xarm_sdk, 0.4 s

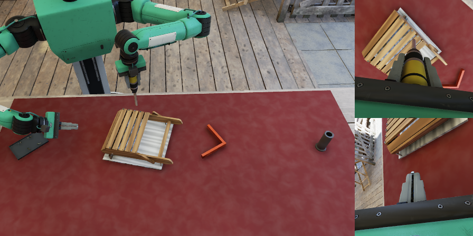R 480 -167 93, 4 86 -50, 72 -37 -59, 2. L 507 117 270, 0 0 -100, 2 100 0, 34. Base. Camera 1401 -94 1136, -58 27 -77, 41 91 1
right.set_servo_cartesian([479.8, -167.4, 93.1, -130.3, -39.3, 25.8])
right.set_gripper_position(13)
left.set_servo_cartesian([507.3, 116.6, 269.7, 180.0, 0.0, 178.8])
left.set_gripper_position(261)
base.move(0.0, 0.0, 0.0)

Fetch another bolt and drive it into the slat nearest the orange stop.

right.set_servo_cartesian([496.0, -131.5, 105.8, -133.4, -67.8, 38.8])
right.set_gripper_position(0)
left.set_servo_cartesian([505.9, 32.5, 288.1, 179.8, -0.2, 178.3])
left.set_gripper_position(2)
base.move(-0.1, -0.1, 0.0)
